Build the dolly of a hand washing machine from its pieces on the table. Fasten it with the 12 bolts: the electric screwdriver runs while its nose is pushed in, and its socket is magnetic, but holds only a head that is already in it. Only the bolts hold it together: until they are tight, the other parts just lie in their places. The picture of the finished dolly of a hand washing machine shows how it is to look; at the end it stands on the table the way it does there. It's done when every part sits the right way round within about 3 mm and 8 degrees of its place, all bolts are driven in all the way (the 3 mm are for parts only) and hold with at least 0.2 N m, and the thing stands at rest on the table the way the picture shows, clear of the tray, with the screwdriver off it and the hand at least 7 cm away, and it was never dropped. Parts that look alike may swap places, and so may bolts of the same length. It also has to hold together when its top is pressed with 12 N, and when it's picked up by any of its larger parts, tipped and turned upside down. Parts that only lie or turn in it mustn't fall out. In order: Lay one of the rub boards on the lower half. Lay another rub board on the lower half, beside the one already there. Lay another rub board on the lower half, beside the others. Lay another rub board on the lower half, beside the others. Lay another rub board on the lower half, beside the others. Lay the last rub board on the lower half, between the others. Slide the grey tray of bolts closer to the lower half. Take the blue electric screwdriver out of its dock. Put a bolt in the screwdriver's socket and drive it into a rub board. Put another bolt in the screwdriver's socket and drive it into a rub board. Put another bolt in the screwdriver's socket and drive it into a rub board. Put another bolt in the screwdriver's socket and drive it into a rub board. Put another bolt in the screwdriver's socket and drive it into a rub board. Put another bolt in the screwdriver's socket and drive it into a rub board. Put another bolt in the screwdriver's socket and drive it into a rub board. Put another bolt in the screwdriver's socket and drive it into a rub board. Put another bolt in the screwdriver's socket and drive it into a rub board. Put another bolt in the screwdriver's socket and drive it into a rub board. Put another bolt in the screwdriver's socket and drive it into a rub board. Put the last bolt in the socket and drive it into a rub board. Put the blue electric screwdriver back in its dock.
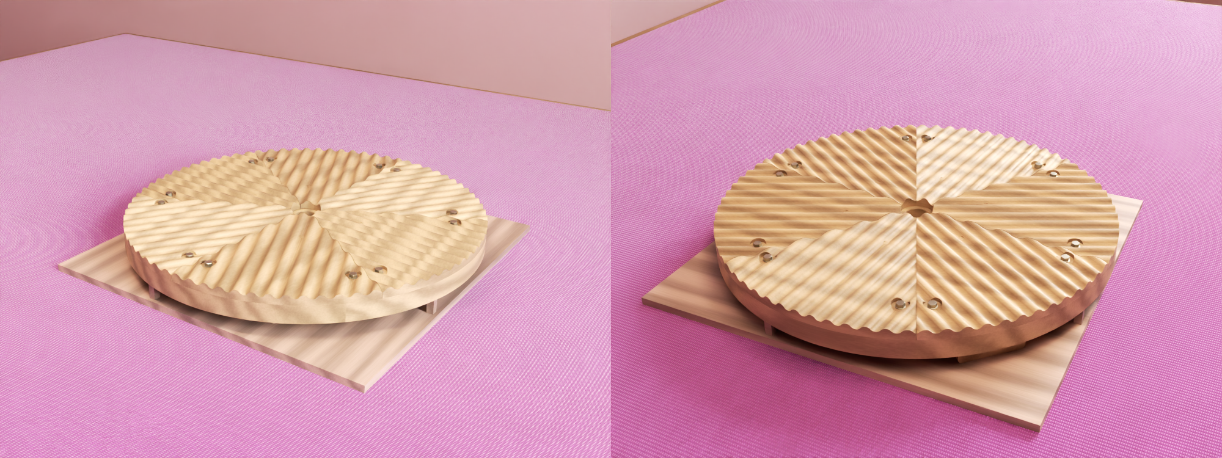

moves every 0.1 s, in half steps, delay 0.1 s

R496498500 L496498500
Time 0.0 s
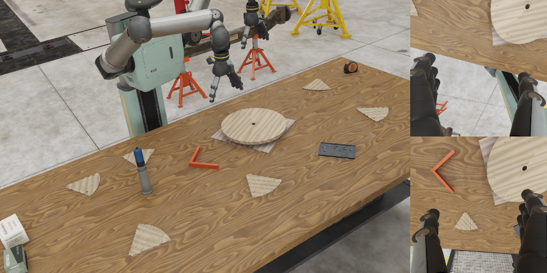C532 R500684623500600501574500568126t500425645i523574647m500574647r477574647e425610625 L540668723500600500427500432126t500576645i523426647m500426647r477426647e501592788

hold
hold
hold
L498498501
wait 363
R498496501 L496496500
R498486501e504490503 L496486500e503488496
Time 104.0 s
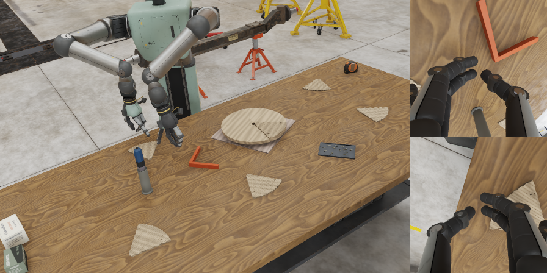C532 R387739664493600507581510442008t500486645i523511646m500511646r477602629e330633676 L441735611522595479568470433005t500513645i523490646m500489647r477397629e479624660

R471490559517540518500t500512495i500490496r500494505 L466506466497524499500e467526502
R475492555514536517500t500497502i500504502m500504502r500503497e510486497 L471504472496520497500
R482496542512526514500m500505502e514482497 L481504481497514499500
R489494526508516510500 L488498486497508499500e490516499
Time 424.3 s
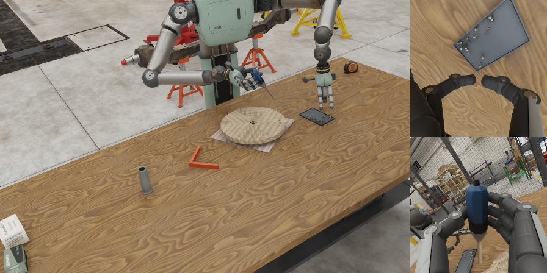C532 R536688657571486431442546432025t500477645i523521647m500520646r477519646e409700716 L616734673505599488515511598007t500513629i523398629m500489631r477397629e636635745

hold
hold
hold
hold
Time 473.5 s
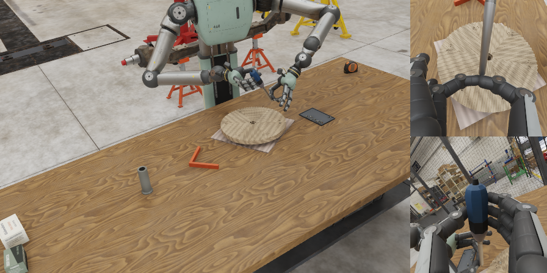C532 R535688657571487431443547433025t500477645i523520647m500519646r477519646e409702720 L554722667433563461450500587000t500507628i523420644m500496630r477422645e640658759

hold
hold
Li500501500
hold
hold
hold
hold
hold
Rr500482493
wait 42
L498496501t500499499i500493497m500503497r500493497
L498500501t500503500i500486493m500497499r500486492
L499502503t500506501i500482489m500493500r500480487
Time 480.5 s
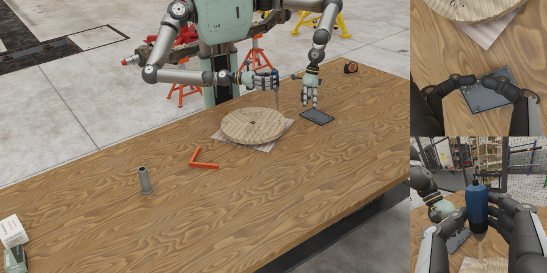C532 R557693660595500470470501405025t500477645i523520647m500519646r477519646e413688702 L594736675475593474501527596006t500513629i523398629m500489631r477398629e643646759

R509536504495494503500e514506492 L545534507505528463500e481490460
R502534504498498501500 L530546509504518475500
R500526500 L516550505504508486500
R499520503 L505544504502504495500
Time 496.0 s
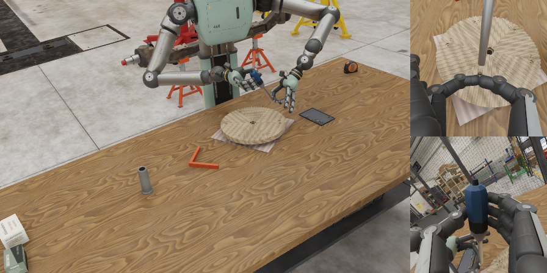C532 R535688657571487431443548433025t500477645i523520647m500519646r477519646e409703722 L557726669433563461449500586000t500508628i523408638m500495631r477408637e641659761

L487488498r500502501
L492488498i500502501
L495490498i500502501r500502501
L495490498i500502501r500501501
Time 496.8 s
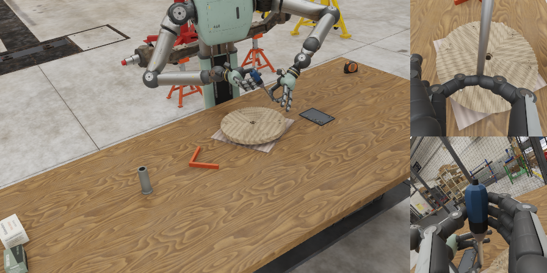C532 R535688657571487431443548433025t500477645i523520647m500519646r477519646e409703722 L554723667433563461449500586000t500508628i523411639m500495631r477412640e640659759

L494484497
L494484497
hold
Rm500481493 L495490498t500497499m500505497
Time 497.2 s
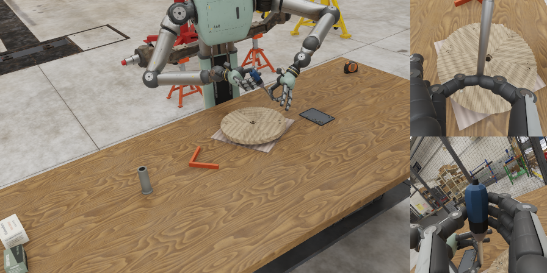C532 R535687657571486431444548433025t500477645i523520647m500519646r477519646e409703722 L554722667433564461449500586000t500508629i523412640m500495631r477412640e640659759

Lr500500501
L497492499t500497498i500501500m500507495r500502501
L498498501t500496497i500503501m500508494r500505503
L501502502t500495497i500504502m500509494
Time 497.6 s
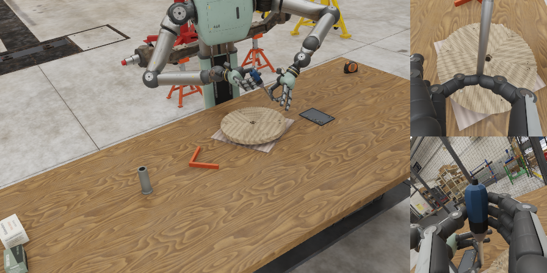C532 R535687657571486431443547433025t500477645i523520647m500519646r477519646e409703722 L554722667433563461449500586000t500509629i523413641m500496630r477413641e640659759

Lt500497498i500506503m500505497r500505503
Lt500497498
Lt500496498i500504502m500506497r500504502
Li500503502
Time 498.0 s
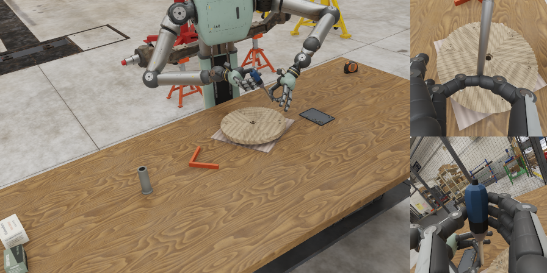C532 R535688657571487431443547433025t500477645i523520647m500519646r477519646e409703722 L554723667433563461449500586000t500508628i523419643m500497630r477419644e640659759

Li500503501r500502501
Lr500502501
Li500502501
hold
Lr500501500
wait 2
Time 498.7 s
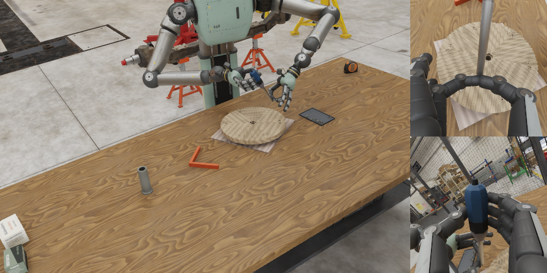C532 R535688657571487431443547433025t500477645i523520647m500519646r477519646e409703722 L554723667433563461449500586000t500508628i523422645m500497630r477422645e640659759

hold
hold
hold
hold
hold
hold
hold
hold
hold
Rr500481493
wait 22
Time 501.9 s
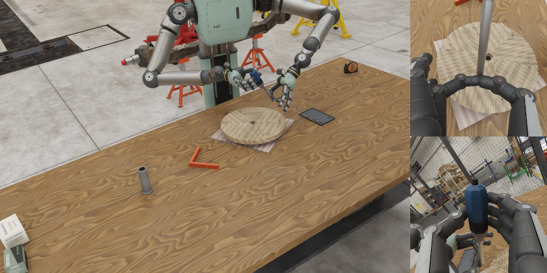C532 R535688657571487431443547433025t500477645i523520647m500519646r477519646e409703722 L554723667433563461449500586000t500508628i523422645m500497630r477422645e640659759

hold
hold
hold
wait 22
L498498501t500499499i500493497m500503498r500493497
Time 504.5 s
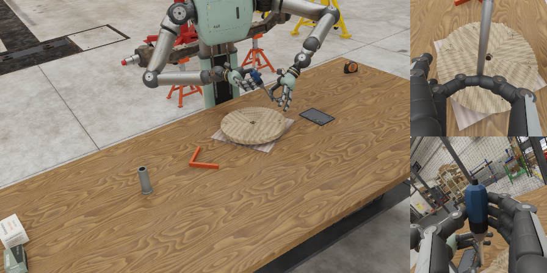C532 R535688657571487431443547433025t500477645i523520647m500519646r477519646e409703722 L554723667433563461449500586000t500508628i523422645m500497630r477422645e640659759

Lt500502500i500486492m500497500r500483491
L499502503t500505501i500477485m500492501r500482489
L503506505i500483488r500483488
L507512508t500505501i500488491r500491492
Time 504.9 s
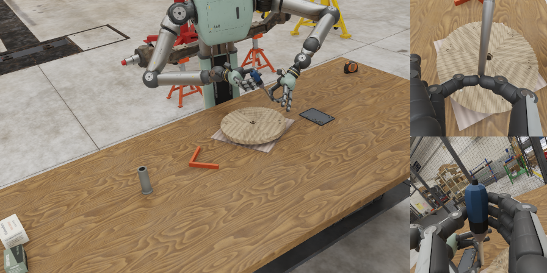C532 R535688657571487431443547433025t500477645i523520647m500519646r477519646e409703722 L554723667433563461449500586000t500510628i523405636m500492630r477407637e640659759

R496494502 L511516508r500493494
R488488500 L521510509t500501500
R481480499500498500500 L534502511t500501500m500499500e509488513
R482476510494490506500 L553500514503500496500t500501500m500498500
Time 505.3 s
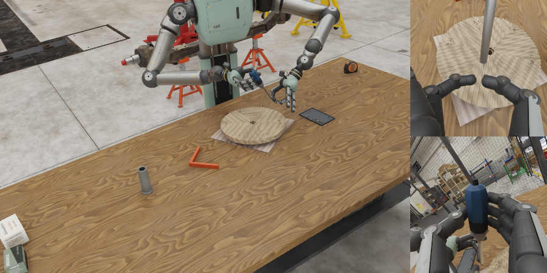C532 R534687657571487431444548433025t500477645i523520647m500519646r477519646e408703722 L558726669433563461449500586007t500514629i523397629m500489631r477398630e641660761

R490478524489480513500 L574504514503500489500
R508494539485470518500 L586508512508498477500
R525508550479462520500 L591512507512498464500
R534516554478460521500 L595516503514498456500
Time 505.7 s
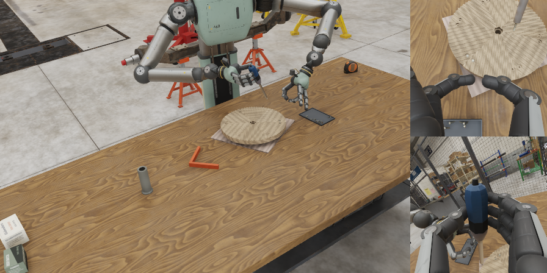C532 R534685664583490446452535420025t500477645i523520647m500519646r477519646e400694719 L575728671442572463449502586009t500514629i523398629m500487631r477398629e644655766

R536516553477460520500 L593520499516498455500e492466465
R537516555476458518500 L596522500517498452500
R536514553476458515500 L596520500517498452500
R535516552477460512500e518476463 L594520501519498451500
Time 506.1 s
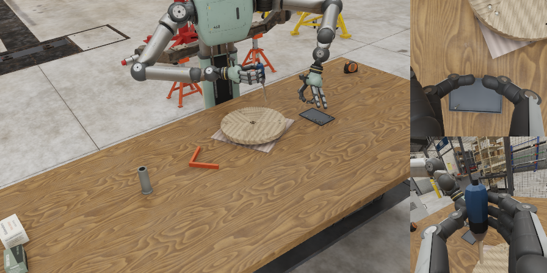C532 R543689676597496475476514404025t500477645i523520647m500519646r477519646e398688713 L596733671470591472450510586010t500514629i523398629m500487631r477398629e643648760

R530520547478464510500 L590522501519498451500
R524528535483472507500 L581528499517498456500
R515538524489482504500 L572534499516498462500
R507538512495492503500 L551544502510500472500
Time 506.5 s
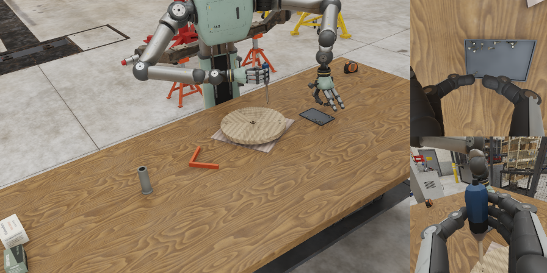C532 R549695685600500498498499400025t500477645i523520647m500519646r477519646e402685707 L616739672501599485452514587010t500514629i523398629m500487631r477398629e638645750

R501536506498496501500 L529552503507500483500
R499528503 L511548503e483516477
R498520501 L501534502
R499508503 L498514501
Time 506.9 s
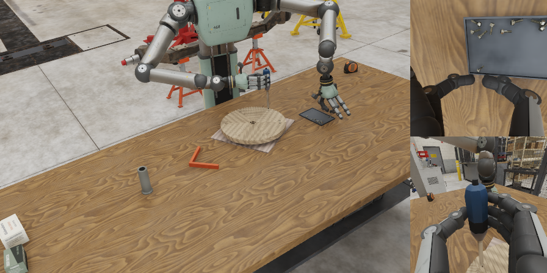C532 R549703686600501501501498400025t500477645i523520647m500519646r477519646e404688707 L622750672511599489453515587010t500514629i523398629m500487631r477398629e634648744

R499500503
hold
hold
hold
hold
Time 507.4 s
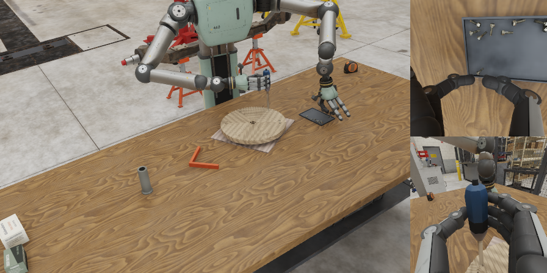C532 R549704686600501501501498400025t500477645i523520647m500519646r477519646e405688707 L622751672512599489453515587010t500514629i523398629m500487631r477398629e634649744

hold
Rm500482493
hold
hold
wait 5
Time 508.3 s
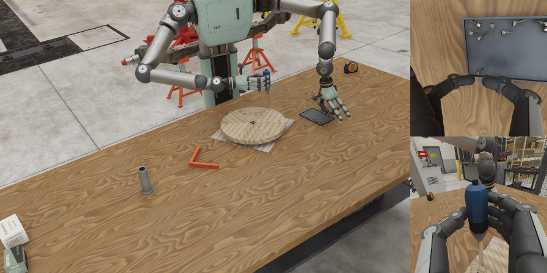C532 R549704686600501501501498400025t500477645i523520647m500519646r477519646e405688707 L622751672511599489453515587010t500514629i523398629m500487631r477398629e634649744

R498498501
R497500499
R497502499
R497502499
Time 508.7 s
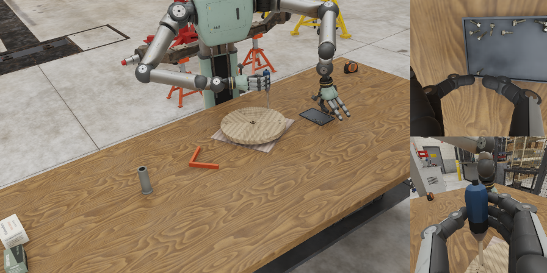C532 R549704686600501501501498400025t500477645i523520647m500519646r477519646e405688707 L622751672511599489453515587010t500514629i523398629m500487631r477398629e634649744

hold
hold
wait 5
Ri500484495
hold
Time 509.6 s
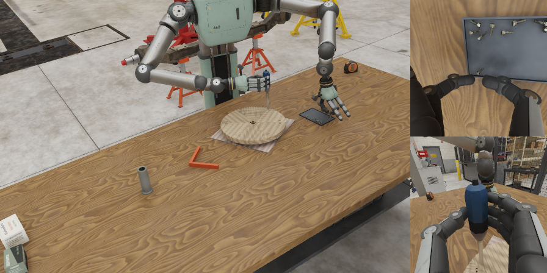C532 R549704685600501501501498400025t500477645i523520647m500519646r477519646e405689707 L622751672511599489453515587010t500514629i523398629m500487631r477398629e634649744

hold
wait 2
R499500503
R502504504
R503508505
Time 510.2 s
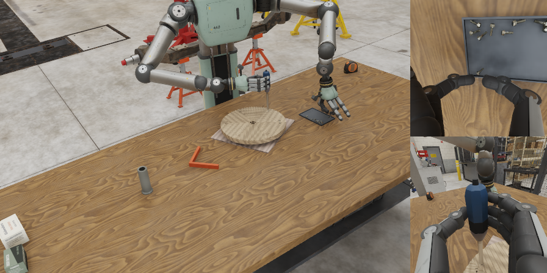C532 R549705685600501501501498400025t500477645i523520647m500519646r477519646e405689707 L622751672511599489453515587010t500514629i523398629m500487631r477398629e634649744

R499508503i500483494
L498500501
R496506500
hold
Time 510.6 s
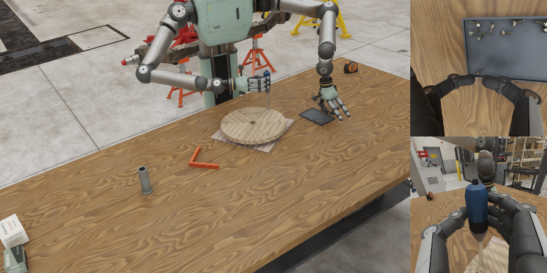C532 R550705685600500501501497400025t500477645i523520647m500519646r477519646e405689707 L622751672511599489453515587010t500514629i523398629m500487631r477398629e634649744

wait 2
R498504501
R498496501e501490497
R496488502
R496488502
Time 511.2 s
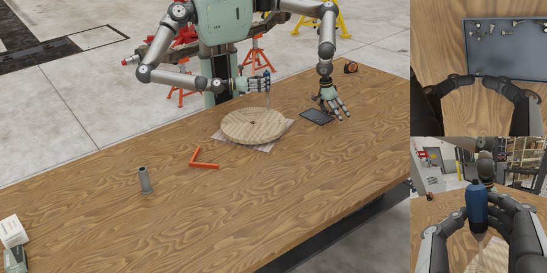C532 R549705685600500501501498400025t500477645i523520647m500519646r477519646e405688707 L622751672511599489453515587010t500514629i523398629m500487631r477398629e634649744

hold
hold
hold
hold
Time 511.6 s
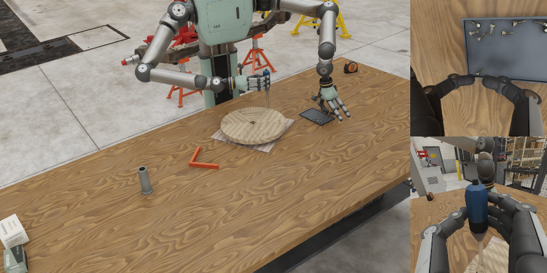C532 R549704685600501501501498400025t500477645i523520647m500519646r477519646e405687707 L622751672511599489453515587010t500514629i523398629m500487631r477398629e634649744

hold
hold
hold
hold
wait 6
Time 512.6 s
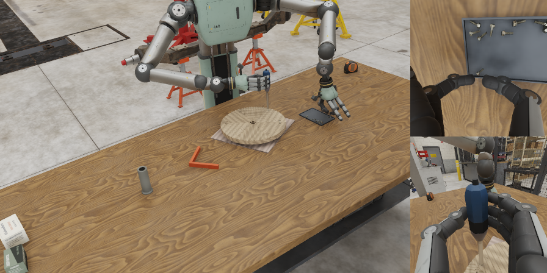C532 R549704685600501501501498400025t500477645i523520647m500519646r477519646e405687707 L622751672511599489453515587010t500514629i523398629m500487631r477398629e634649744

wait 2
R499498503
R501502502
R503502501
R501500502
hold
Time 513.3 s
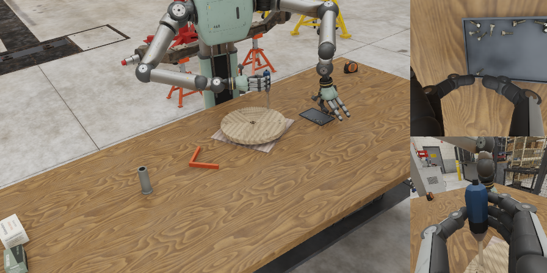C532 R550704685600501501501498400025t500477645i523520647m500519646r477519646e405688707 L622751672511599489453515587010t500514629i523398629m500487631r477398629e634649744

hold
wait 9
R499500503
R496506502
R495510503
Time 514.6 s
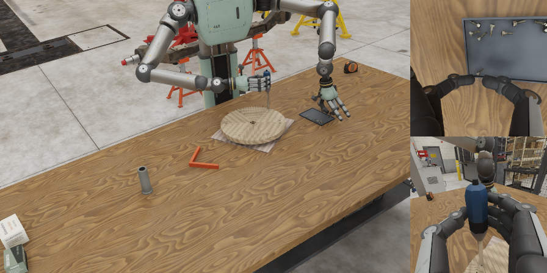C532 R550705685600501501501498400025t500477645i523520647m500519646r477519646e405688707 L622751672511599489453515587010t500514629i523398629m500487631r477398629e634649744

R496506502t500532484
R501500502
hold
hold
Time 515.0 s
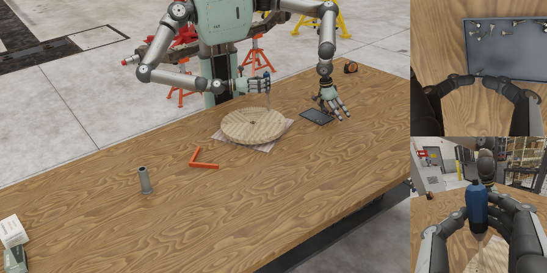C532 R550706685600501501501498400025t500477645i523520647m500519646r477519646e405689707 L622751672511599489453515587010t500514629i523398629m500487631r477398629e634649744

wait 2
R498498501
R498502501499500503500
R498506501
R499506503499500503500
hold
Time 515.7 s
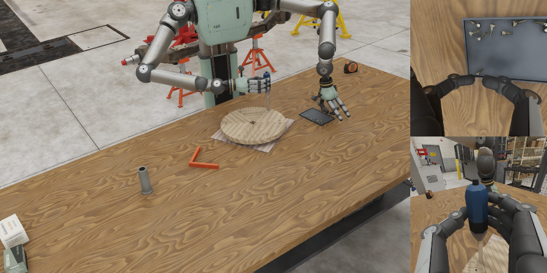C532 R550707685600501501501497400025t500477645i523520647m500519646r477519646e406688707 L622751672511599489453515587010t500514629i523398629m500487631r477398629e634649744

hold
hold
Re501510506
R496508502
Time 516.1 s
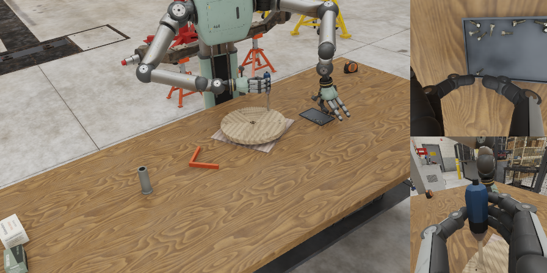C532 R550707685600502501501497400025t500477645i523520647m500519646r477519646e406688707 L622751672511599489453515587010t500514629i523398629m500487631r477398629e634649744

R496510502
R498510501
R498510501 L501502502
R497512504 L501510502499498498500
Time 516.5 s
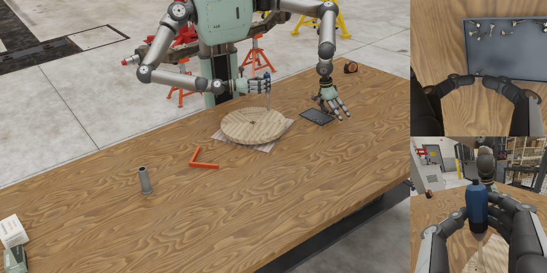C532 R550707685600502501501497400025t500477645i523520647m500519646r477519646e406690708 L622751672512599489453515587010t500514629i523398629m500487631r477398629e634649744

R497512504 L499516503
L498516501500498500500
R496512502 L500514500500498500500
L500512500
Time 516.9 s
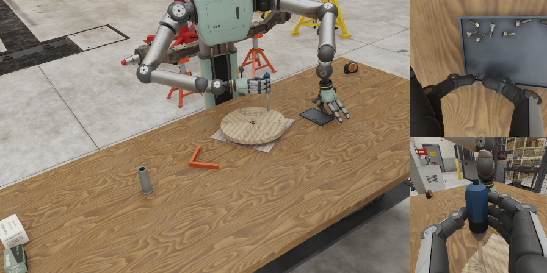C532 R550708685600502501501497400025t500477645i523520647m500519646r477519646e406690708 L622754672512599489452516586010t500514629i523398629m500487631r477398629e633650743

R499512503 L498510501
R499512503t500532485 L498506501
R496514502 L501504502
hold
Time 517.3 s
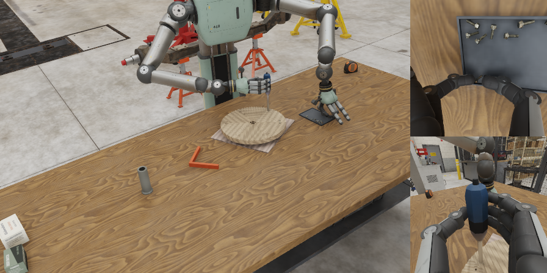C532 R550708685600501501501497400025t500477645i523520647m500519646r477519646e406690708 L622756672512599489452516586009t500514628i523398629m500487631r477398629e632652743

Lt500501501
Lt500500501m500502500
Lt500496501m500505500
R499514503 Lm500505500
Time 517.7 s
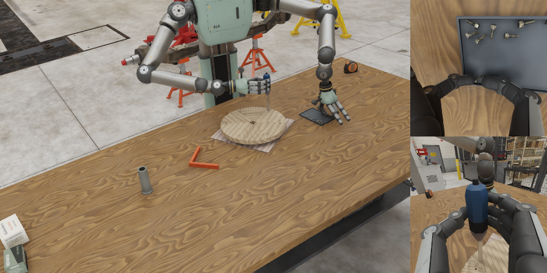C532 R550708685600501501501497400025t500477645i523520647m500519646r477519646e406690708 L622756672512599489452516586008t500513628i523398629m500488631r477398629e632652743

Lm500505500
Lt500497501m500505500
L498502501t500497501m500504500
Lt500497501
